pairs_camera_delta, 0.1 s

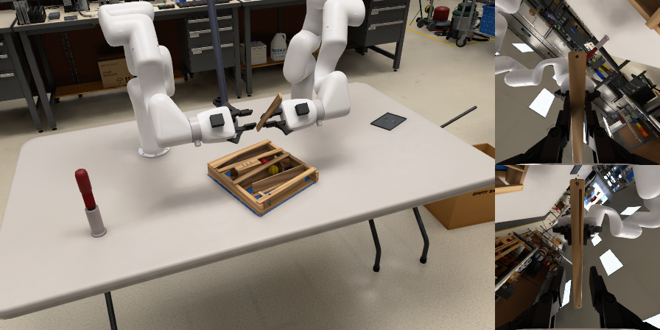R -4 -139 1256, 94 -20 26, -26 -95 19, 35. L 72 -146 1321, -95 21 -25, 26 95 -20, 19. Camera 833, -4 -84 -53

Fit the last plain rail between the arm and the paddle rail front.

R: position x=-32 y=+6 z=-10 rotation rx=+0.0 ry=-0.2 rz=-0.2 | L: position x=+0 y=+0 z=+0 rotation rx=+0.0 ry=+0.0 rz=-0.1 grip=-10
